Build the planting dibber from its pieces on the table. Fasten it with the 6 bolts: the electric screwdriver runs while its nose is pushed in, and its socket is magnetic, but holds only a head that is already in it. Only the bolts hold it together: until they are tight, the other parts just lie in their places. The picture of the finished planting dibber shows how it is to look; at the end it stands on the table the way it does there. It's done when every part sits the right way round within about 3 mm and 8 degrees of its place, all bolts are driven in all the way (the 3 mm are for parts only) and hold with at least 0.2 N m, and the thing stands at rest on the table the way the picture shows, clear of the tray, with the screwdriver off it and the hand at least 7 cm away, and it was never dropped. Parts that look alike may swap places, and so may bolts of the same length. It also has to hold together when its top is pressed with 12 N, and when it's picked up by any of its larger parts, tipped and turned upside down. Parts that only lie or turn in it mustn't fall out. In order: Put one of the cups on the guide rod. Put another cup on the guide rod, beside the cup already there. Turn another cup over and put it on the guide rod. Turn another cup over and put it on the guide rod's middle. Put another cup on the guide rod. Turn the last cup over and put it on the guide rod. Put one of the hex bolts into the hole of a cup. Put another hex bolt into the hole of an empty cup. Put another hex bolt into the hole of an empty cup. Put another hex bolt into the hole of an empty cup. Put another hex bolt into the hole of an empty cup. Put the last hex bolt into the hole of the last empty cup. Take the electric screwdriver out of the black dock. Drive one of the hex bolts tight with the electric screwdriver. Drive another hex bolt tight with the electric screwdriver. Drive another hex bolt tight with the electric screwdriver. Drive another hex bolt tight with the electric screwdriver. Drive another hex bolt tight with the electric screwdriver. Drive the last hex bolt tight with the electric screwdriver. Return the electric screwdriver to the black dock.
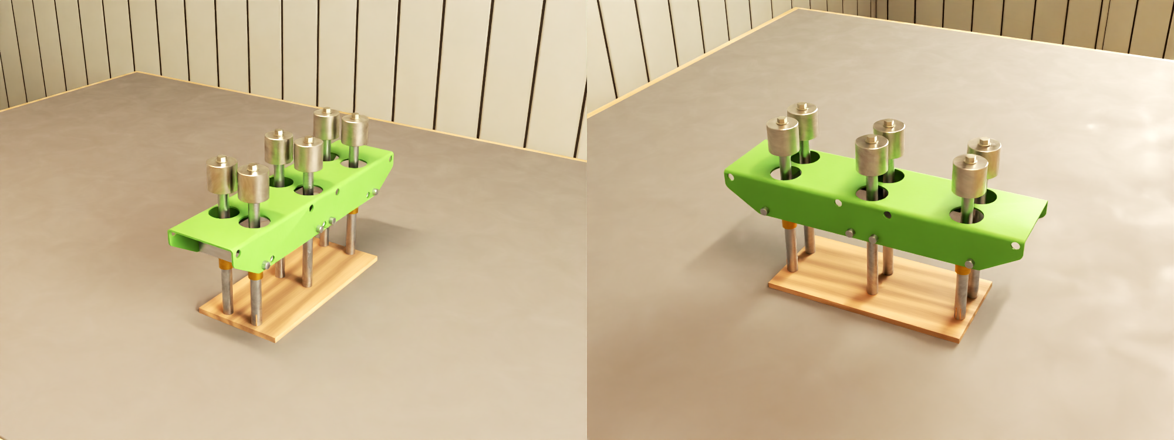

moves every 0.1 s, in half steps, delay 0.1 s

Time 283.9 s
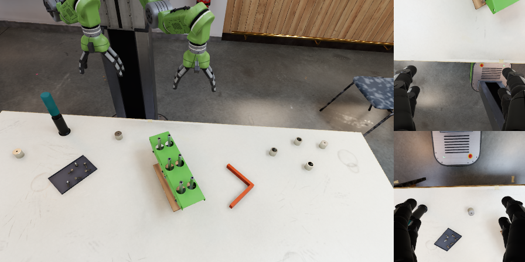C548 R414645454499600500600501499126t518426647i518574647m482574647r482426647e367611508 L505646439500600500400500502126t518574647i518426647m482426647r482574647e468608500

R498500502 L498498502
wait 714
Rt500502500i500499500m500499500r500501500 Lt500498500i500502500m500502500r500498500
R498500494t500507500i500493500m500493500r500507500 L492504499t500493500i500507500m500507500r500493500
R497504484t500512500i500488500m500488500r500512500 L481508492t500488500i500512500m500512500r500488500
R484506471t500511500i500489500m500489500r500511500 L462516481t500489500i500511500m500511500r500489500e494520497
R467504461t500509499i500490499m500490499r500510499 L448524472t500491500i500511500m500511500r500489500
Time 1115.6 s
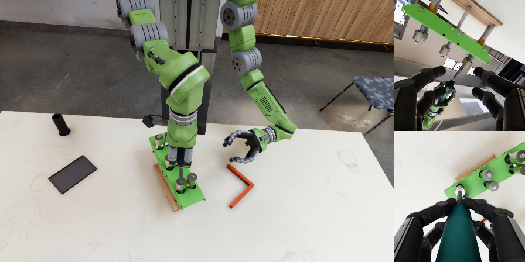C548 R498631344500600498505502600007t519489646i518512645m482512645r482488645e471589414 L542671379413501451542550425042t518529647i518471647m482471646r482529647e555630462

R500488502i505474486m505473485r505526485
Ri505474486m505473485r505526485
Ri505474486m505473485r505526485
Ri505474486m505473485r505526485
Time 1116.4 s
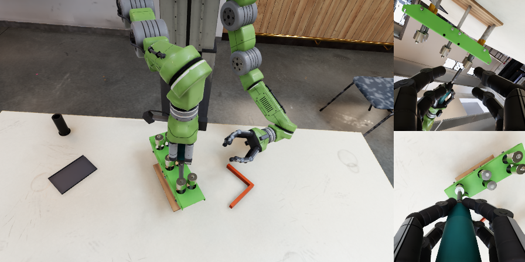C548 R498629344499600498505502600007t519489646i518512645m482512645r482488645e471588414 L541671379413501451542550424042t518529647i518471647m482471646r482529647e555630462

Ri505474486m505473485r505526485
Ri505474486m505473485r505526485
Ri505474486m505473485r505526485
Ri505474486m505473485r505526485
Ri505474486m505473485r505526485
Ri505474485m505473485r505526485
Ri505474485m505473485r505526485
Ri505474486m505473485r505526485
Ri505474486m505473485r505526485
Ri505474486m505473485r505526485
Ri505474485m505473485r505526485
Ri505474485m505473485r505526485
Ri505474486m505473485r505526485
Ri505474486m505473485r505526485
Ri505474486m505473485r505526485
Ri505474485m505473485r505526485
Ri505474485m505473485r505526485
Ri505474486m505473485r505526485
Ri505474486m505473485r505526485
Ri505474486m505473485r505526485
Ri505474485m505473485r505526485
Ri505474485m505473485r505526485
Ri505474485m505473485r505526485
Ri505474486m505473485r505526485
Ri505474486m505473485r505526485
Ri505474485m505473485r505526485
Ri505474485m505473485r505526485
Ri505474485m505473485r505526485
Ri505474486m505473485r505526485
Ri505474486m505473485r505526485
Ri505474485m505473485r505526485
Ri505474485m505473485r505526485
Ri505474485m505473485r505526485
Ri505474486m505473485r505526485
Ri505474486m505473485r505526485
Ri505474485m505473485r505526485
Ri505474485m505473485r505526485
Ri505474485m505473485r505526485
Ri505474485m505473485r505526485
Rt497519490i505474485m505473485r505526485
Ri505474485m505473485r505526485
Ri505474485m505473485r505526485
Ri505474485m505473485r505526485
Ri505474485m505473485r505526485
Ri505474485m505473485r505526485
Ri505474485m505473485r505526485
Ri505474485m505473485r505526485
Ri505474485m505473485r505526485
Ri505474485m505473485r505526485
Ri505474485m505473485r505526485
Ri505474485m505473485r505526485
Ri505474485m505473485r505526485
Ri505474485m505473485r505526485
Ri505474485m505473485r505526485
Ri505474485m505473485r505526485
Ri505474485m505473485r505526485
Ri505474485m505473485r505526485
Ri505474485m505473485r505526485
Ri505474485m505473485r505526485
Ri505474485m505473485r505526485
Ri505474485m505473485r505526485
Ri505474485m505473485r505526485
Ri505474486m505473486r505526485
Ri505474486m505473486r505526485
Ri505474485m505473485r505526485
Ri505474486m505473485r505526485
Ri505474486m505473485r505526485
Ri505474486m505473485r505526485
Ri505474486m505473485r505526485
Ri505474486m505473485r505526485
Ri505474486m505473485r505526485
Ri505474486m505473485r505526485
Ri505474486m505473485r505526485
Ri505474486m505473485r505526485
Ri505474486m505473485r505526485
Ri505474486m505473485r505526485
Ri505474486m505473485r505526485
Ri505474486m505473485r505526485
Ri505474486m505473485r505526485
Ri505474486m505473485r505526485
Ri505474486m505473485r505526485
Ri505474486m505473485r505526485
Ri505474486m505473485r505526485
Ri505474486m505473485r505526485
Ri505474486m505473485r505526485
Ri505474486m505473485r505526485
Ri505474486m505473485r505526485
Ri505474486m505473485r505526485
Ri505474486m505473485r505526485
Ri505474486m505473485r505526485
Ri505474486m505473485r505526485
Ri505474486m505473485r505526485
Ri505474486m505473485r505526485
Ri505474486m505473485r505526485
Ri505474486m505473485r505526485
Ri505474486m505473485r505526485
Ri505474486m505473485r505526485
Ri505474486m505473485r505526485
Ri505474486m505473485r505526485
Ri505474486m505473485r505526485
Ri505474486m505473485r505526485
Ri505474486m505473485r505526485
Ri505474486m505473485r505526485
Ri505474486m505473485r505526485
Ri505474486m505473485r505526485
Ri505474486m505473485r505526485
Ri505474486m505473485r505526485
Ri505474486m505473485r505526485
Ri505474486m505473485r505526485
Ri505474486m505473485r505526485
Ri505474486m505473485r505526485
Ri505474486m505473485r505526485
Ri505474486m505473485r505526485
Ri505474486m505473485r505526485
Ri505474485m505473484r505526485
Ri505474485m505473484r505526485
Ri505474486m505473485r505526485
Ri505474486m505473485r505526485
Ri505474486m505473485r505526485
Ri505474486m505473485r505526485
Ri505474486m505473485r505526485
Ri505474486m505473485r505526485
Ri505474486m505473485r505526485
Ri505474486m505473485r505526485
Ri505474486m505473485r505526485
Ri505474486m505473485r505526485
Ri505474486m505473485r505526485
Ri505474486m505473485r505526486
Ri505474486m505473485r505526486
Ri505474486m505473485r505526485
Ri505474486m505473485r505526485
Ri505474486m505473485r505526485
Ri505474486m505473485r505526485
Ri505474486m505473485r505526485
Ri505474486m505473485r505526485
Ri505474486m505473485r505526485
Ri505474486m505473485r505526485
Ri505474486m505473485r505526485
Ri505474486m505473485r505526485
Ri505474486m505473485r505526485
Ri505474486m505473485r505526485
Ri505474486m505473485r505526485
Ri505474486m505473485r505526485
Ri505474486m505473485r505526485
Ri505474486m505473485r505526485
Ri505474486m505473485r505526485
Ri505474486m505473485r505526485
Ri505474486m505473485r505526485
Ri505474486m505473485r505526485
Ri505474486m505473485r505526485
Ri505474486m505473485r505526485
Ri505474486m505473485r505526485
R498490502i505474486m505473485r505526485
R498484502i505474486m505473485r505526485
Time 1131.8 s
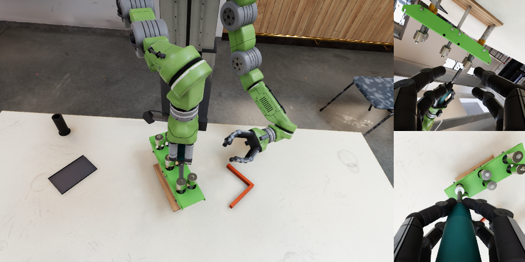C548 R498629344499600498505502600007t519489646i518512645m482512645r482488645e471588414 L542671379413501451542550424042t518529647i518471647m482471646r482529647e555630462

R498474502i505474486m505473485r505526485
R498470502i505474486m505473485r505526485
R498472502i505474486m505473485r505526485
R498480502i505474486m505473485r505526485
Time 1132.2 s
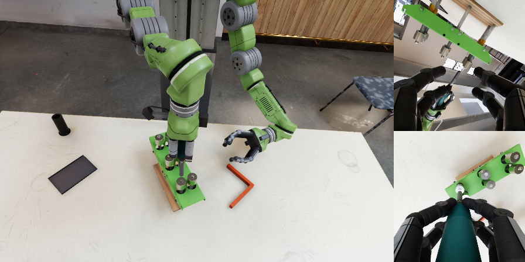C548 R498625344499600498505502600007t519489646i518512645m482512645r482488645e471585414 L542671379413501451542550424042t518529647i518471647m482471646r482529647e555630462

R498488504i505474486m505473485r505526485
R498492504i505474486m505473485r505526485
Ri505474486m505473485r505526485
Ri505474486m505473485r505526485
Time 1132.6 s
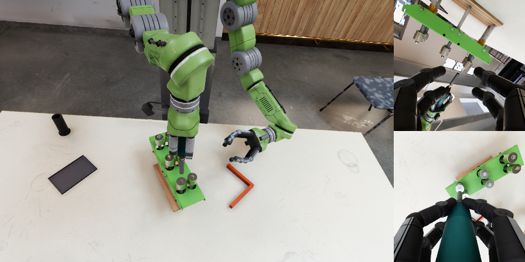C548 R498623344499600498505502600007t519489646i518512645m482512645r482488645e471583413 L542671379413501451542550424042t518529647i518471647m482471646r482529647e555630462

Ri505474486m505473485r505526485
Ri505474486m505473485r505526485
Ri505474486m505473485r505526485
Ri505474486m505473485r505526485
Ri505474486m505473485r505526485
Ri505474486m505473485r505526485
Ri505474486m505473485r505526485
Ri505474486m505473485r505526485
Ri505474486m505473485r505526485
Ri505474486m505473485r505526485 B497500500
Ri505474486m505473485r505526485 B486500500
Ri505474486m505473485r505526485 B470501499
Ri505474486m505473485r505526485 B456501499
Ri505474486m505473485r505526485 B447501499
